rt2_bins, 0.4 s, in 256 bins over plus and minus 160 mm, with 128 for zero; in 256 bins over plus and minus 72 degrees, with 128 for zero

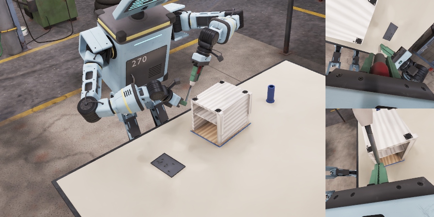R 438 -28 241, -1 73 -69, 100 1 0, 2. L 441 43 350, -2 -47 -88, 35 -83 43, 36. Base. Camera 1652 -916 1272, -69 44 -57, 59 80 -10

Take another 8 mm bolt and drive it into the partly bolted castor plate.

0 128 128 128 128 128 128 228 128 129 129 128 128 128 195 128 128 128
